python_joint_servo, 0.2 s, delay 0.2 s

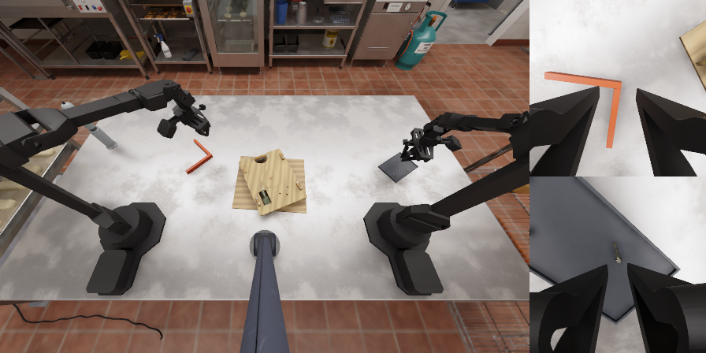R joints -23 5 123 0 52 -99, 355 -599 795, 0 -1 -100, 97 -24 0, 16. L joints 34 4 100 1 65 -6, 396 238 905, 14 -11 -98, -64 -77 0, 30. Head 0 60. Camera -93 0 1412, 50 0 -87, 0 -100 0
right.servo_j([-0.410, 0.082, 2.147, -0.007, 0.910, -1.733])
right.gripper.move(0.016)
left.servo_j([0.595, 0.078, 1.754, 0.020, 1.134, -0.109])
left.gripper.move(0.030)
head.move(0.001, 1.046)

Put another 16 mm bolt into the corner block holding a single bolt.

right.servo_j([-0.376, 0.082, 2.153, -0.002, 0.908, -1.793])
right.gripper.move(0.012)
